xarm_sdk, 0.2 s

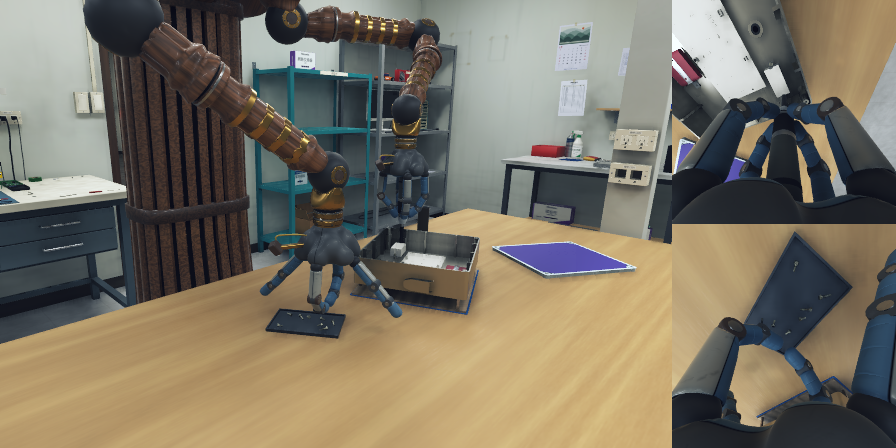R 599 -88 793, 0 0 -100, -40 91 0, 10, tips 0 -15 163, 145 0 159, 0 15 163, -146 0 157. L 475 333 911, 0 1 -100, -71 -71 -1, 22, tips 0 20 178, 20 -2 177, -3 -22 177, -22 2 177. Base. Camera 1220 -706 1198, -67 70 -25, 72 70 1
right.set_servo_cartesian([598.5, -87.8, 793.1, 179.9, -0.1, -156.2])
right.set_gripper_position(45)
right.move_thumb(0.0, -15.2, 162.9)
right.move_index(144.6, 0.1, 159.0)
right.move_middle(0.4, 14.8, 163.0)
right.move_ring(-146.3, 0.1, 157.3)
left.set_servo_cartesian([475.2, 332.7, 911.5, -179.5, 0.2, -45.0])
left.set_gripper_position(96)
left.move_thumb(0.0, 19.9, 177.5)
left.move_index(20.2, -1.6, 177.0)
left.move_middle(-2.9, -21.7, 177.0)
left.move_ring(-21.7, 1.9, 177.2)
base.move(0.0, 0.0, 0.0)

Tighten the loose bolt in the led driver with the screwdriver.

right.set_servo_cartesian([598.8, -87.4, 792.9, 179.9, -0.1, -156.2])
right.move_thumb(0.0, -14.9, 163.0)
right.move_index(146.4, 0.0, 157.6)
right.move_middle(0.4, 14.9, 162.9)
right.move_ring(-146.4, 0.2, 157.6)
left.set_servo_cartesian([474.8, 333.8, 900.6, -179.6, 0.4, -45.0])
left.set_gripper_position(31)
left.move_thumb(0.0, -4.1, 161.7)
left.move_index(-13.0, 0.4, 153.4)
left.move_middle(0.5, 11.3, 153.4)
left.move_ring(12.0, 0.4, 154.2)
base.move(0.0, -0.1, 0.0)
